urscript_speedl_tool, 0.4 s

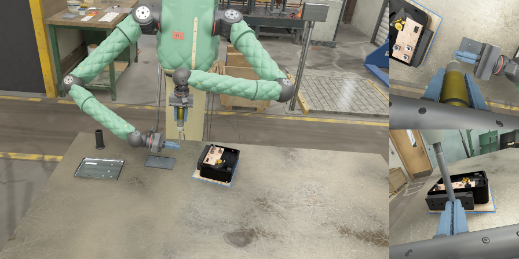R -34 933 1394, 99 13 -5, -5 0 -100, 2. L -24 772 1393, 0 100 1, -100 0 5, 34. Base. Camera 1041, 3 51 86, 100 -5 0

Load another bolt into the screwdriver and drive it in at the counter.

speedl(in_tool([-0.001, -0.001, 0.002, 0.00, 0.01, 0.01]), a=5) # right
rq_move(223) # right
speedl(in_tool([0.000, 0.000, 0.000, 0.00, 0.00, 0.00]), a=5) # left
rq_move(252) # left
set_base([0.000, 0.000, 0.000])
